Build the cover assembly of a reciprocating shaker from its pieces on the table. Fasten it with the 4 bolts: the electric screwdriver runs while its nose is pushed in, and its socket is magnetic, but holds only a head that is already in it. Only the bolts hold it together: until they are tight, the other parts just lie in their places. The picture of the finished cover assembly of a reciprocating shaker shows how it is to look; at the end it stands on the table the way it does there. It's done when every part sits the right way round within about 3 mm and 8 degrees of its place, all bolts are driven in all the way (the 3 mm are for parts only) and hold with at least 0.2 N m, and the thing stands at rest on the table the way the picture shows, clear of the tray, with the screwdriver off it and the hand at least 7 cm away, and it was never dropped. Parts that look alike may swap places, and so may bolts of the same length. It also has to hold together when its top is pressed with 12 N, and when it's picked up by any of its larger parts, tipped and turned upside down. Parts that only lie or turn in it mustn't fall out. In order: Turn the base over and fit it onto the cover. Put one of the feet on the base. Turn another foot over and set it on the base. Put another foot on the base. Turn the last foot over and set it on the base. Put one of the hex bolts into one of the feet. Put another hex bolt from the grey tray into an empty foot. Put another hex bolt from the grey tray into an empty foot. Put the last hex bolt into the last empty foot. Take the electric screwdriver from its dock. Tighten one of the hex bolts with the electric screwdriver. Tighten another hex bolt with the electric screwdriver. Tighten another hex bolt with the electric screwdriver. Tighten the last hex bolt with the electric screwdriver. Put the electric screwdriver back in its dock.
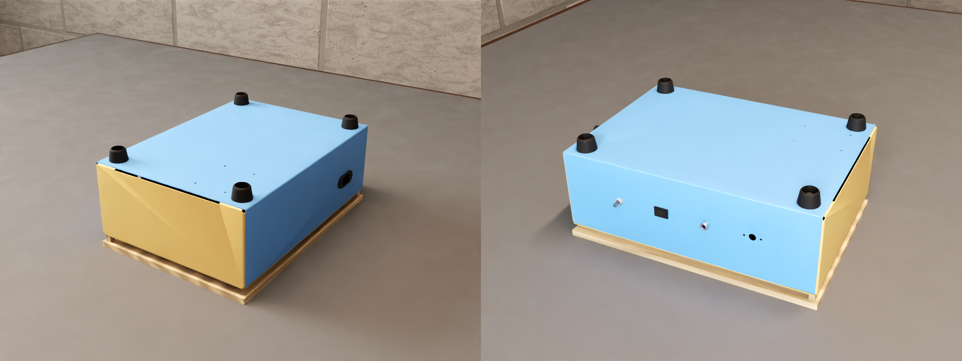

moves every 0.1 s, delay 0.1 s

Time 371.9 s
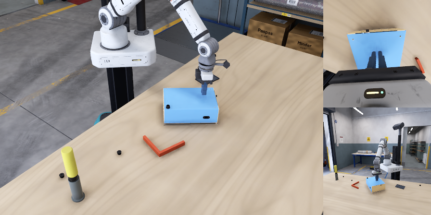C537 R548714564499600500503500400007e494595610

R501510501
R501506501
R501504500
hold
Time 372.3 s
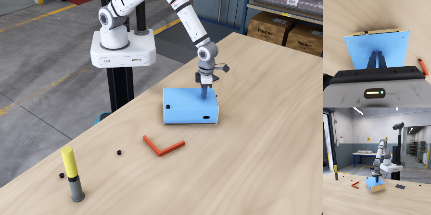C537 R548719564500600500502500400007e496597609

hold
hold
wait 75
R500501500
R501502500
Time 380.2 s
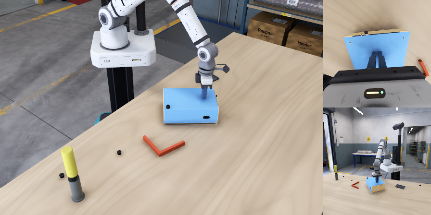C537 R548719564500600500502500400007e496597608

R501503500
R501503500
R501504500
hold
hold
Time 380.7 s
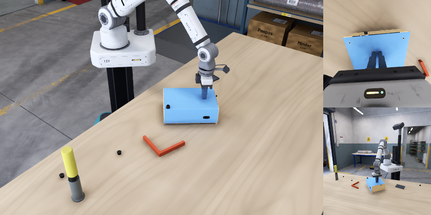C537 R548720564500600500502500400007e496598608

R502504500
hold
R501504500
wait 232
R500503500
R500501500
R500497500
R499491500
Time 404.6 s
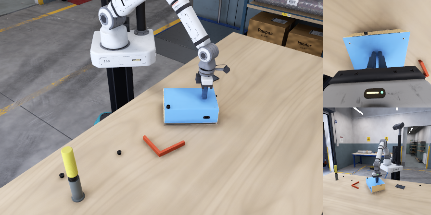C537 R549720564500600500502500400007e496598608

R499487501
R499488501
R500492501
hold
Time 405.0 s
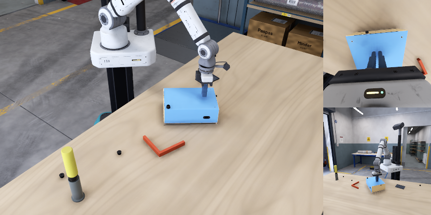C537 R548716564500600500502500400007e495596609

hold
hold
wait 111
R499498499500500501522
R495495496
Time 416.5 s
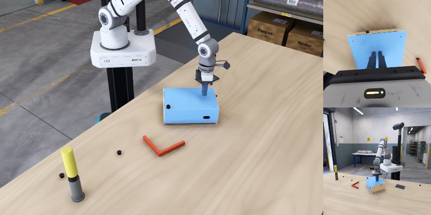C537 R548715564500600500502500400007e495595610

R489491492500499503500
R481487485500499504500
R473485478500499506500
R464484473499499508500
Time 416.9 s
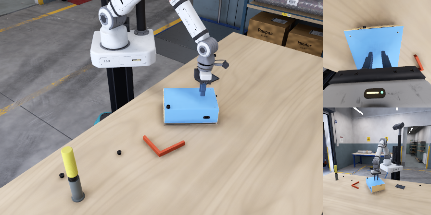C537 R544712561496600500503500400029e493594609

R458486470499499509500
R457490467499499509500
R457494466499499509500
R456498467499499510500
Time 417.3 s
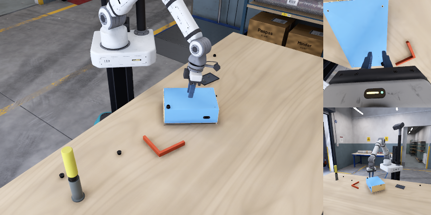C537 R528706549485599499504499400029e486592604

R455500469499499510500
R455502468499499510500
R455504468499499509500
R455506467500499509500
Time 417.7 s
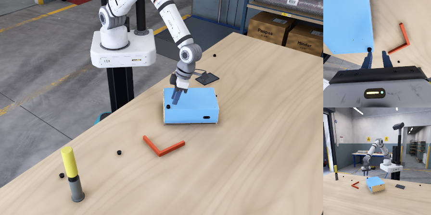C537 R512706537474596498506499400029e481595597

R455507466499499509500
R456509466499498510500
R457510467499498510500
R457512468499499509500
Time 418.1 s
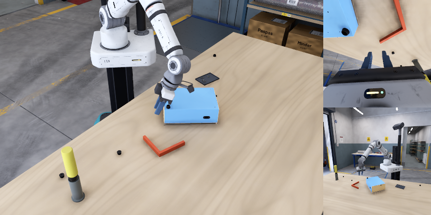C537 R492709521460592496507499400029e477601589

R458514468499499509500
R459516468499499509500
R461519469499498509500
R462524472499498509500
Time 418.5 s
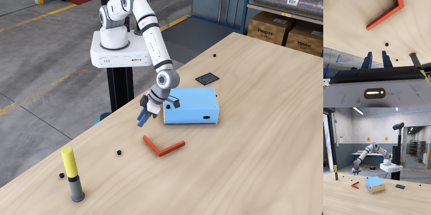C537 R474714508449586495509500400029e472610580

R466529476499499509500
R473534479499499509500
R480535483499499507500
R488531490499499505500
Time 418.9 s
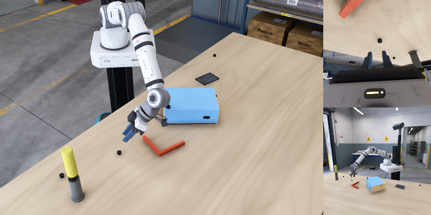C537 R460726498439579494510501401029e469625572

R494524495499499503500
R498515498
R499508500
hold
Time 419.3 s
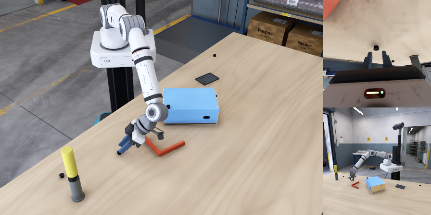C537 R457736495435575493511501401029e469636569

hold
R500500500
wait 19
R499501500
R498503500
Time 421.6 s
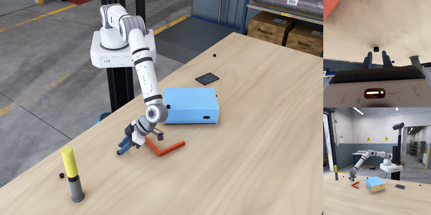C537 R456737495435575493512500401029e469636569

R497507501
R497510501
R498510501
R498507500
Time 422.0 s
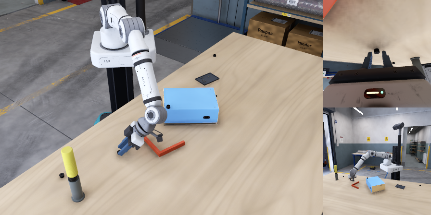C537 R455739495435575493511500401029e468638568

hold
hold
R500499500500500500483
hold
hold
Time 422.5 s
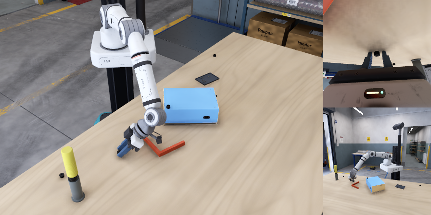C537 R455741495435575493512500401029e468639568

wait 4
R500500500500500500492
hold
hold
hold
